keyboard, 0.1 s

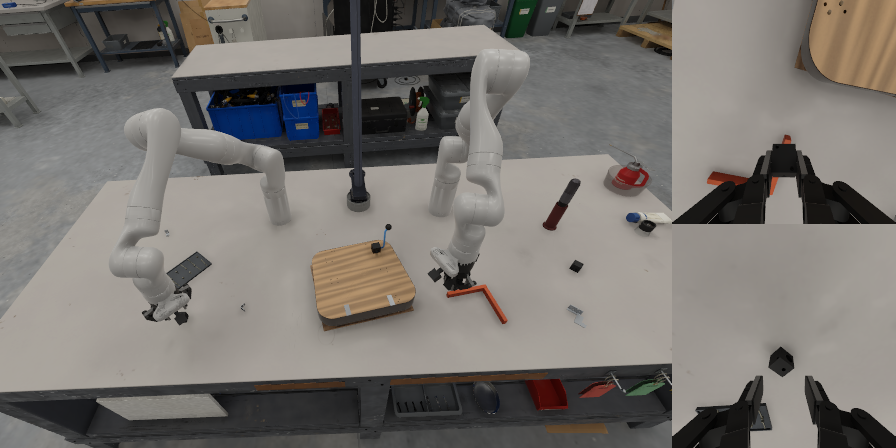R -528 848 508, -19 97 18, -70 0 -71, 45. L 302 810 558, 3 100 8, -46 -5 89, 23. Camera 929, -3 71 71, 100 5 0

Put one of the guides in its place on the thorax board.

L> a23 r3 w4 k1 e1 j3 x9
